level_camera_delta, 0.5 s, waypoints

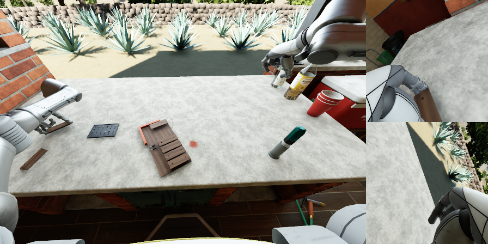R 384 229 500, 38 91 19, -46 0 89, 30, tips 14 19 122, 16 83 124, 7 47 80, -11 44 71. L -711 516 463, -1 100 -1, 73 1 68, 101, tips 9 8 134, 26 -110 136, 7 -108 135, -11 -45 62. Base. Camera 546, 0 72 69, 100 0 0

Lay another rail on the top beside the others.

R500500500500500500500t500500500i500500500m500500500r500500499 L500492500500500500485t497486503i499507502m500507500r500498498 B500500500
